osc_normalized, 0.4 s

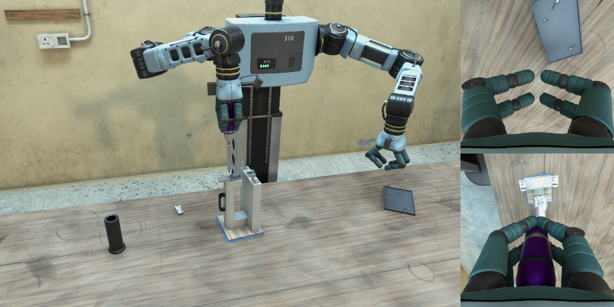R 473 -255 338, 0 2 -100, 100 0 0, 0, tips 20 -6 129, 19 5 131, -19 9 129, -19 -11 130. L 464 269 135, -1 0 -100, 80 60 -1, 6, tips 19 11 109, 19 -11 109, -19 -11 109, -19 11 109. Base. Camera 1327 -441 709, -87 19 -46, 22 98 0

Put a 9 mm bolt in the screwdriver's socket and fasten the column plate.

[0.001, 0.002, 0.000, 0.000, 0.000, 0.000, 1.00, 0.000, 0.000, 0.000, 0.000, 0.000, 0.000, 0.000, 0.000, 0.000, 0.000, 0.000, 0.000, -0.025, 0.115, -0.091, 0.000, 0.003, 0.443, 0.89, 0.000, 0.000, 0.000, 0.000, 0.000, 0.000, 0.000, 0.000, 0.000, 0.000, 0.000, 0.000, 0.000, 0.000, 0.000]
